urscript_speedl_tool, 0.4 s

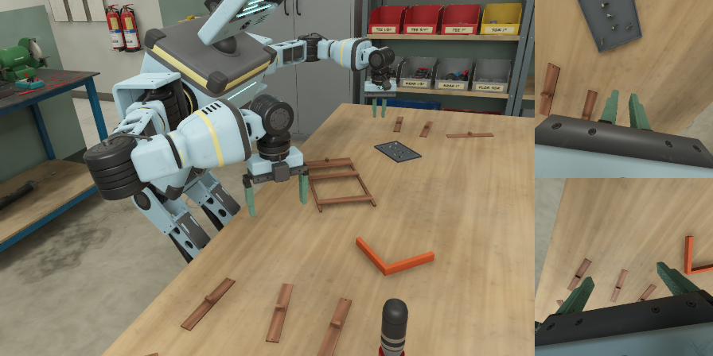R -14 501 818, 0 100 0, 95 0 32, 110. L 377 582 1551, 0 100 0, -98 0 20, 20. Base. Camera 674, -3 47 88, 100 7 0

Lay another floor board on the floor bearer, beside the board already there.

speedl(in_tool([0.000, 0.000, 0.000, 0.00, 0.00, 0.00]), a=5) # right
rq_move(0) # right
speedl(in_tool([-0.137, -0.104, 0.021, -0.01, -0.01, -1.64]), a=5) # left
rq_move(209) # left
set_base([0.000, 0.000, 0.000])
